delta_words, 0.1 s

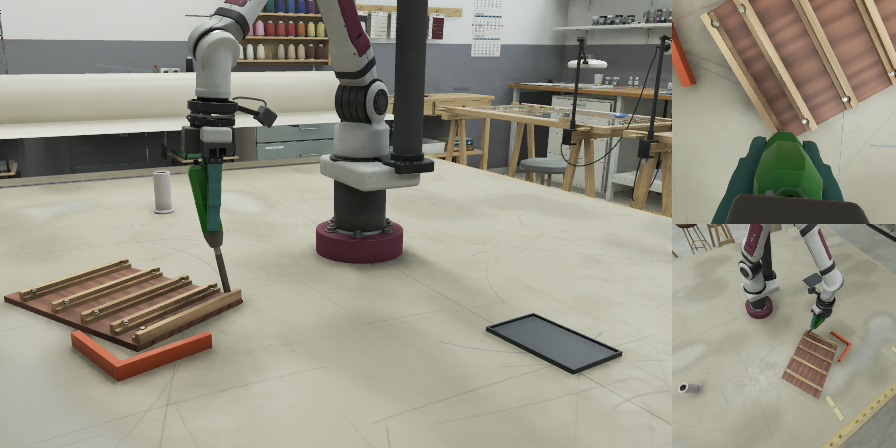R -183 240 911, -6 100 -2, -37 -1 93, 29. Camera 379, 0 26 97, 100 0 0

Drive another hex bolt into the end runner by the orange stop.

R left 11 down 1 near 4 tipaway 1 tipright 4 close 29
